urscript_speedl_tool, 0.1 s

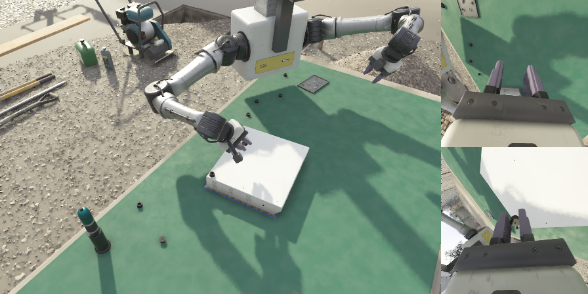R 77 728 755, 62 72 30, -65 69 -31, 18. L 586 630 1031, -17 94 31, 54 35 -77, 39. Base. Camera 878, 0 70 71, 100 1 0

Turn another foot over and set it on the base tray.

speedl(in_tool([-0.040, -0.133, 0.091, 0.47, 0.05, 0.01]), a=5) # right
rq_move(255) # right
speedl(in_tool([-0.036, 0.002, -0.007, 0.16, 0.26, 0.65]), a=5) # left
rq_move(149) # left
set_base([0.000, 0.000, 0.00])
